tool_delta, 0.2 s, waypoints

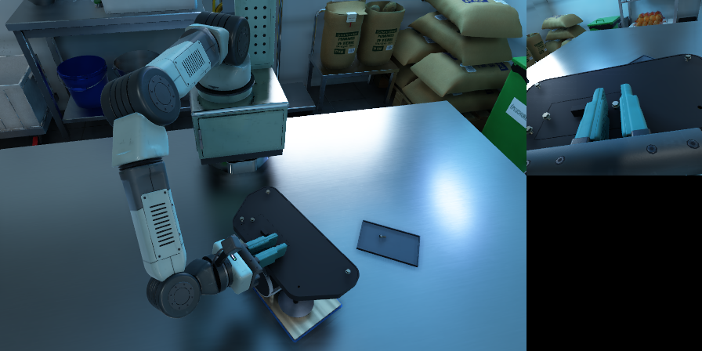R 34 607 426, 79 21 57, 58 1 -81, 19. Camera 1517, 1 69 72, 100 -2 0

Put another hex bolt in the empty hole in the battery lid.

R500500500501500500494
